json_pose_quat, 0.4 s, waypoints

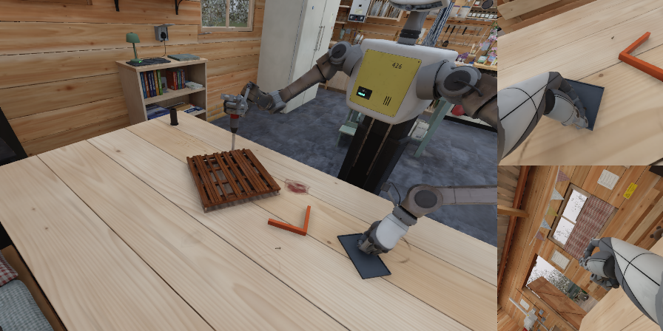R 693 -103 350, 0 97 23, 97 -5 22, 0, tips 25 84 119, 26 83 97, 6 36 63, -12 33 60. L 490 325 5, -9 -36 -93, -93 -31 21, 0, tips 19 -44 122, 20 -56 123, 7 -47 77, -11 -43 69. Base. Camera 1104 475 605, -50 -65 -57, -83 55 9
{"right": {"position": [0.693, -0.103, 0.350], "rotation": [0.487, -0.384, -0.486, -0.616], "gripper": 0.000, "thumb": [0.025, 0.084, 0.119], "index": [0.026, 0.083, 0.097], "middle": [0.006, 0.036, 0.063], "ring": [-0.012, 0.033, 0.060]}, "left": {"position": [0.490, 0.325, 0.005], "rotation": [0.179, 0.808, -0.557, 0.068], "gripper": 0.000, "thumb": [0.019, -0.044, 0.122], "index": [0.020, -0.056, 0.123], "middle": [0.007, -0.047, 0.077], "ring": [-0.011, -0.043, 0.069]}, "base": [0.000, 0.000, 0.000]}

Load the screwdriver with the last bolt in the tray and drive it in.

{"right": {"rotation": [0.486, -0.385, -0.488, -0.614], "thumb": [0.028, 0.096, 0.109], "index": [0.025, 0.077, 0.096], "middle": [0.006, 0.039, 0.060], "ring": [-0.013, 0.035, 0.057]}, "left": {"position": [0.488, 0.326, 0.005], "rotation": [0.180, 0.808, -0.557, 0.067], "thumb": [0.019, -0.049, 0.120], "index": [0.020, -0.054, 0.122], "middle": [0.007, -0.047, 0.073], "ring": [-0.011, -0.043, 0.064]}}
